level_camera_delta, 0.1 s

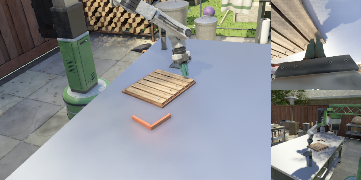R 205 751 1436, 15 94 -30, 87 2 49, 6. Base. Camera 1559, -5 50 87, 99 10 0

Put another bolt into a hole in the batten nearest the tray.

R500503500500500500499
